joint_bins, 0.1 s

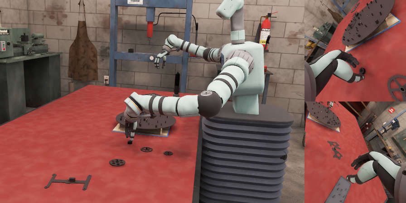R joints 31 81 0 71 137 -100 -21, 489 -526 232, 0 0 -100, 72 70 0, 27, tips 13 20 105, 20 59 106, 5 59 105. L joints 33 66 -32 91 113 -65 -30, 499 317 32, 1 0 -100, -49 87 0, 30, tips 13 -19 105, 20 -60 106, 6 -61 106. Torso joints 213. Base. Camera 241 1485 501, 14 -96 -25, -99 -16 5

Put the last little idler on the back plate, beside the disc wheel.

128 128 128 128 128 128 128 86 128 128 128 128 128 128 128 128 128 129 127 128 127 129 127 127 95 128 128 128 128 128 128 128 128 128 128 128 128 128
